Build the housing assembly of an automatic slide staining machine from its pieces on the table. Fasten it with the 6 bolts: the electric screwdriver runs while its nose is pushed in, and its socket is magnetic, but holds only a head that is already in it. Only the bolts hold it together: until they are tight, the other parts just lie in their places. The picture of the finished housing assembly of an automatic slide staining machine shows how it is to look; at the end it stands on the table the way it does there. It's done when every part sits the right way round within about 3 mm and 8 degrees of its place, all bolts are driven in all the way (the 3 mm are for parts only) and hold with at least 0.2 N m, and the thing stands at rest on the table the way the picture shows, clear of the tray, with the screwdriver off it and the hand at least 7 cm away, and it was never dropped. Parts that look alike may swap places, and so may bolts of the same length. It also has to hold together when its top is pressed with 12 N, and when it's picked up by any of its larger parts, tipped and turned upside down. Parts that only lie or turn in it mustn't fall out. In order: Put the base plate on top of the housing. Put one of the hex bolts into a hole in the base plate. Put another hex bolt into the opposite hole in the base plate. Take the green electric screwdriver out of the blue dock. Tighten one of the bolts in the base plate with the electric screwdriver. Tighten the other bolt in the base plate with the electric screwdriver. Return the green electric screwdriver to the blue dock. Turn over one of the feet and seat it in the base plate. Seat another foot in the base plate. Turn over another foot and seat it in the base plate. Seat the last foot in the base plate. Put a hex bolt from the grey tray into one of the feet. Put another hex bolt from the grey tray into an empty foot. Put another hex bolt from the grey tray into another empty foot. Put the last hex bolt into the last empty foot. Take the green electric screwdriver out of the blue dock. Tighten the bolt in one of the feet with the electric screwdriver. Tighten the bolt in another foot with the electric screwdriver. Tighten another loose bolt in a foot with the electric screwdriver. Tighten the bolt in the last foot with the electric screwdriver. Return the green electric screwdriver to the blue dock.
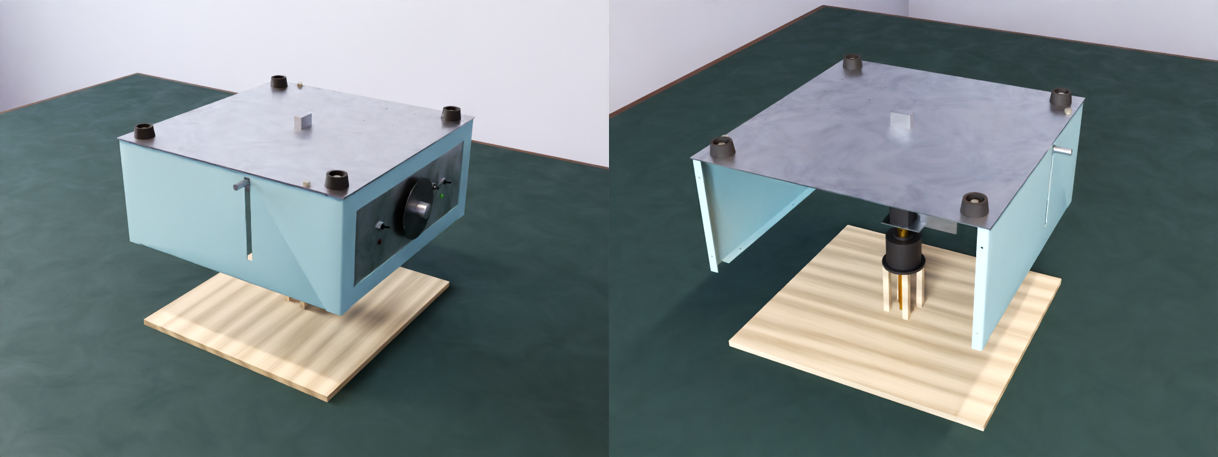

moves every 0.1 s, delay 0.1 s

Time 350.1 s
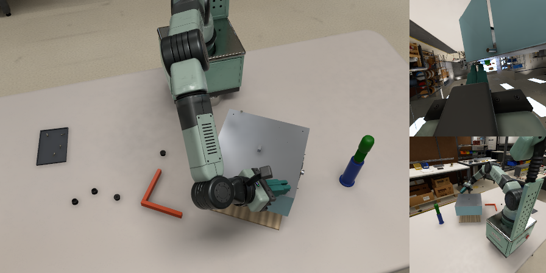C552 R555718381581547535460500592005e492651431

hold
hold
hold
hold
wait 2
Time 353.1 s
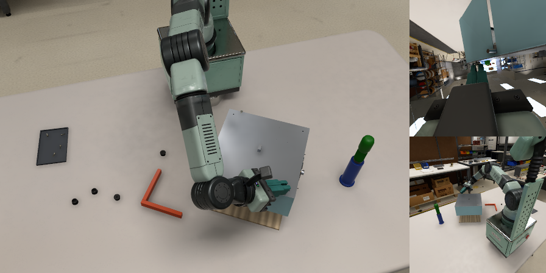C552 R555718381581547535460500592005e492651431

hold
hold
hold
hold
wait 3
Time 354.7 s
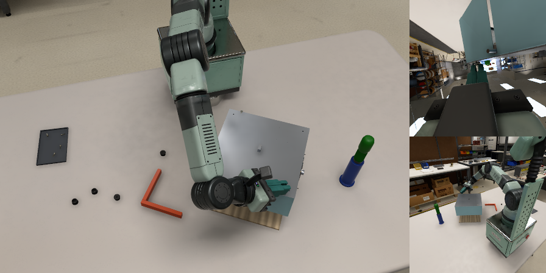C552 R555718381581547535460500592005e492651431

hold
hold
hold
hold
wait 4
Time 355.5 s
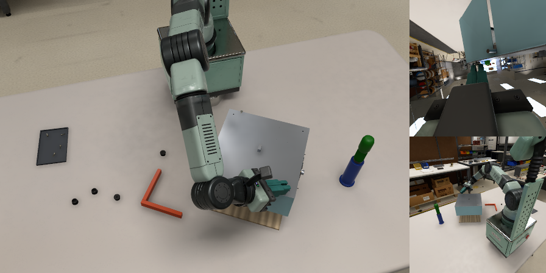C552 R555718381581547535460500592005e492651431

hold
hold
hold
hold
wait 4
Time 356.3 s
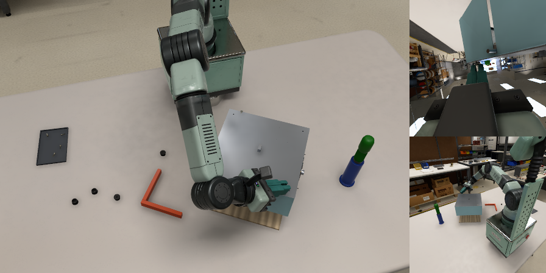C552 R555718381581547535460500592005e492651431

hold
hold
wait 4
R500500500500500500515
R500500500500500500507
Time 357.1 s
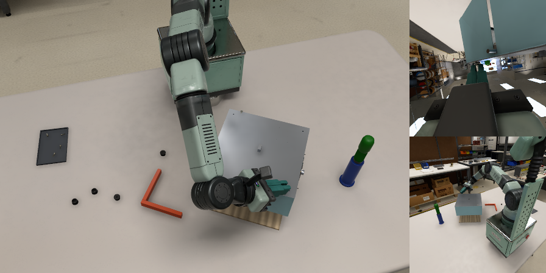C552 R555718381581547535460500592005e492651431

hold
hold
hold
R500499500
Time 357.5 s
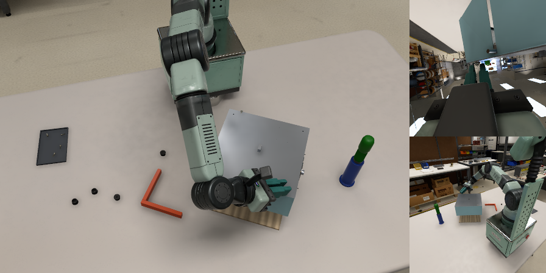C552 R555718381581547535460500592012e492651431

R500496500
R504490502499500502500
R509484505498500505540
R519480510496500510540
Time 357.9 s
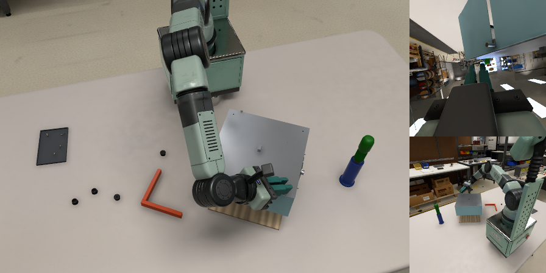C552 R556715382580549535460500592012e492650432

R527479515493500515540
R537482522491500521540
R542487527489500526526
R544492528488500528500
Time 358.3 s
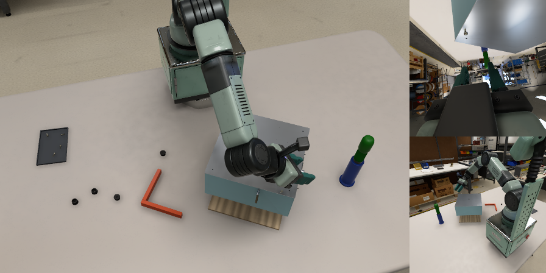C552 R568708389566569529461500592053e502633439

R544493527488500528500
R546493528488500528500
R546493528488500527500
R544495527489500525500
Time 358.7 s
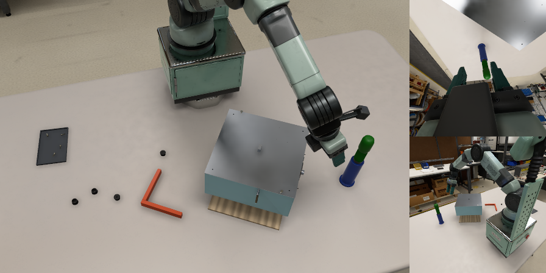C552 R586705401534593515461500592058e525620455

R547496528490500523500
R548500528492500518500
R550503528494500513500
R545509525497500508500
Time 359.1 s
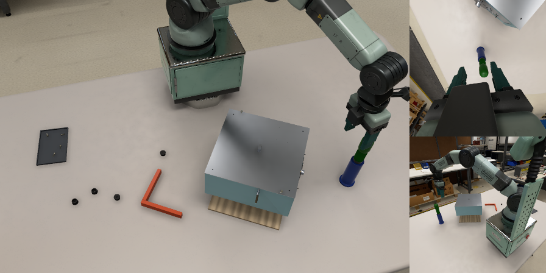C552 R605704412505600502461500592058e547623468

R538512522498500504500
R527514516
R517513511
R509509506
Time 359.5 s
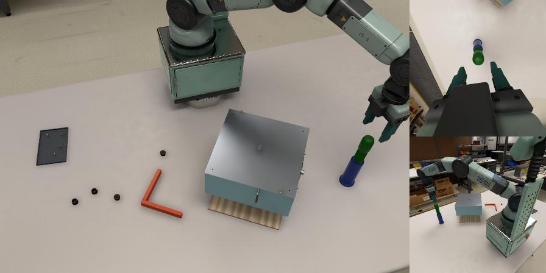C552 R619709420499600500461500592058e559634473

R504504503
hold
hold
hold
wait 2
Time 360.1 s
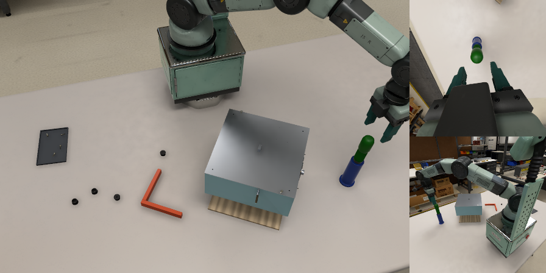C552 R621710421500600500461500592058e560635473

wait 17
R499502499
R497504498
R495510498
R494517498
R494524497500500500490
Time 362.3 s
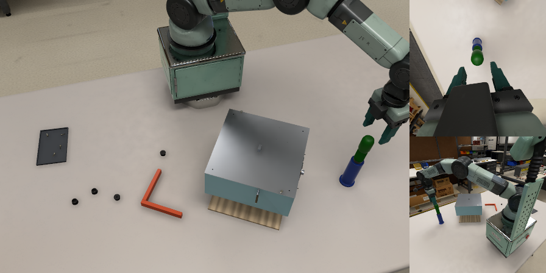C552 R620712421500600500461500592058e560635473

R494529497
R496530498
R498528500
R499522500
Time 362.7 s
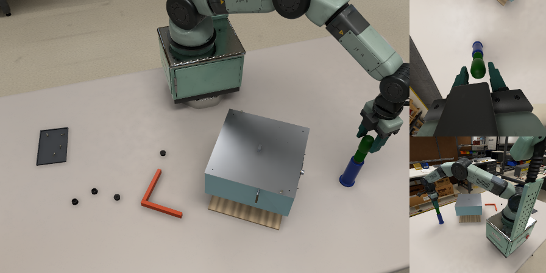C552 R618723420500600500461500592048e561638472

R500515500
R500507499
R500503499
hold
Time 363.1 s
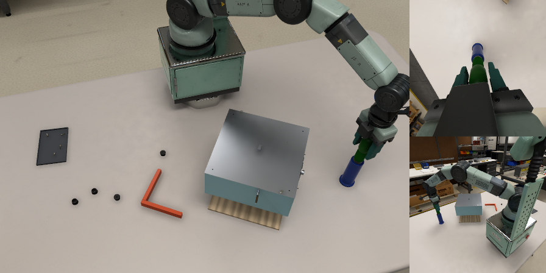C552 R617730420500600500461500592048e562641471

R500500500500500500460
R500500500500500500460
R500500500500500500460
R500500500500500500464
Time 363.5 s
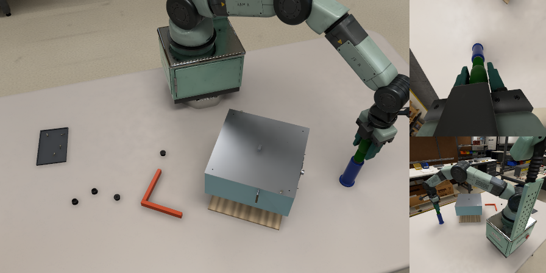C552 R617730420500600500461500592036e562641471

hold
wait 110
R500499500
R500496500
R500491500
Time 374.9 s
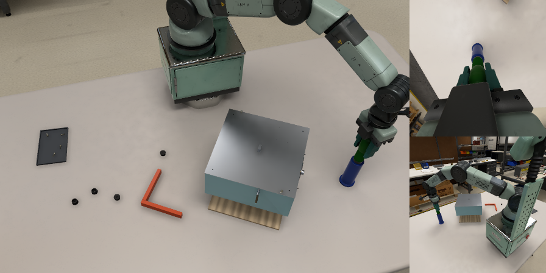C552 R617730420500600500461499592034e562641471

R499482501
R499472501
R500464500
R501458499
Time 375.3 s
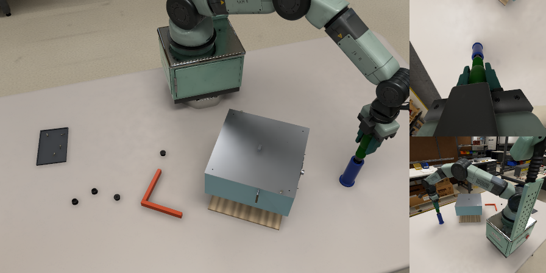C552 R617724420500600500461500592034e560637472

R500455499
R498455499
R494454497
R487457494
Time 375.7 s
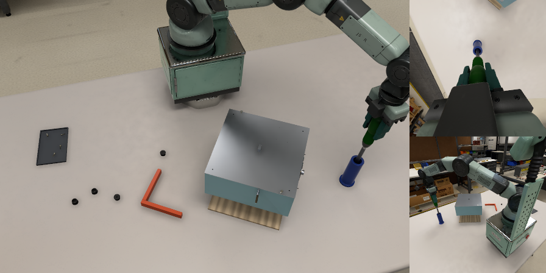C552 R617706420500600500461500592034e558631473

R478460489
R469466485
R461470480
R457475478
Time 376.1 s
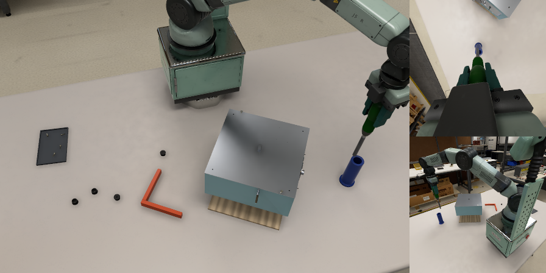C552 R609690416500600500461500592034e551623473

R454479476
R455482477
R455483476
R454483475
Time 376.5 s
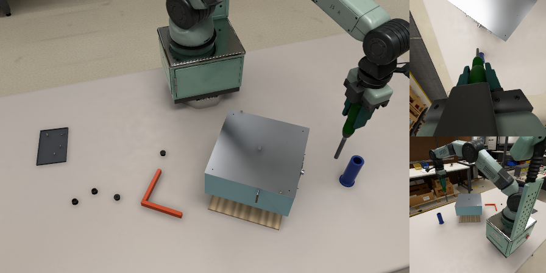C552 R591681406500600500461500592034e541616471

R454485475
R455487475
R454491475
R455494476
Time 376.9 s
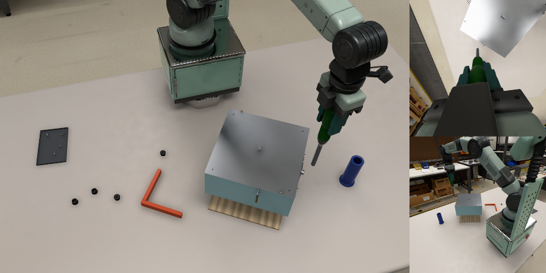C552 R572675396500600500461500592034e532612467

R460500479
R468505484
R478508489
R489506494
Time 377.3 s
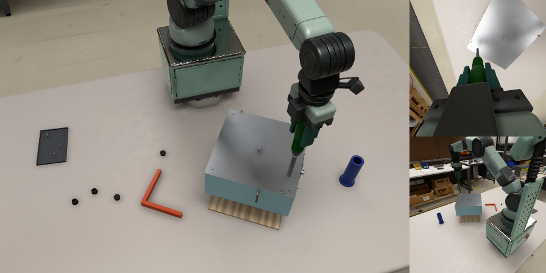C552 R555675387500600500461500592034e525612463

hold
hold
R500499500
hold
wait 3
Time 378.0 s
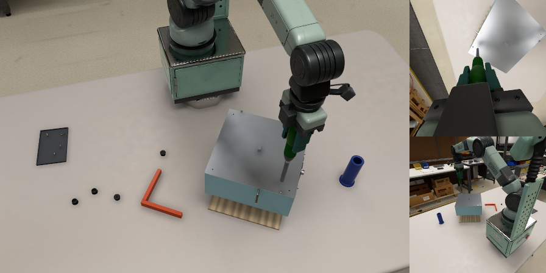C552 R553677386500600500461500592034e524612462

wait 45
R503500500499500502500
R506502499497500504500
R510504499494500507500
R512505498493500508500
R512505498494500507500
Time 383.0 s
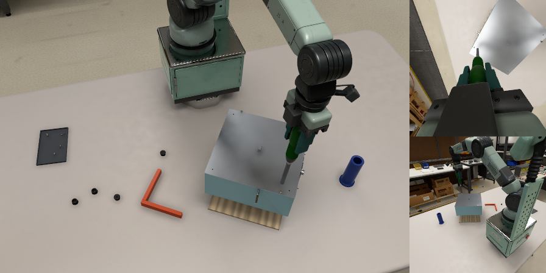C552 R555678386494600496461502592034e527613464

R508504498495500505500
R504503499497500503500
R501503500
R499503500500500501500
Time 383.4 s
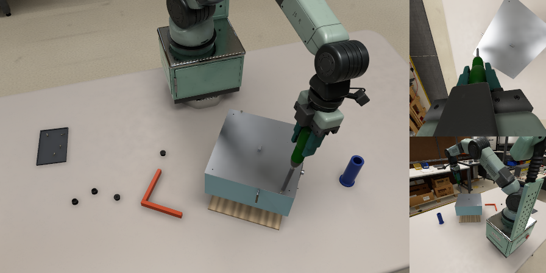C552 R558680385487598489460505592034e532614465

R499503500
R499502500
R499502500
R499503499
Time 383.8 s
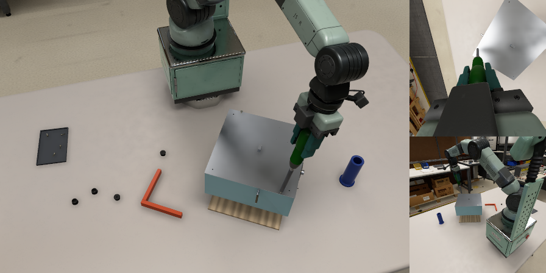C552 R558681385486598489460505592034e532614465

R499504499
R499505500
R500504500
hold
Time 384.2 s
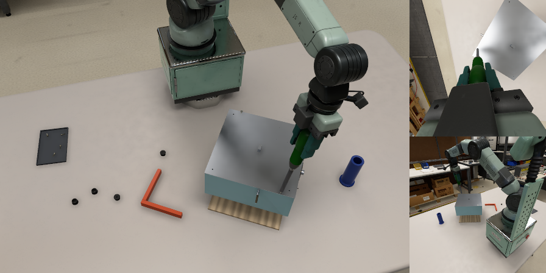C552 R558682385486598489460505592034e532614465

R500503500
hold
R499503500
R498502500
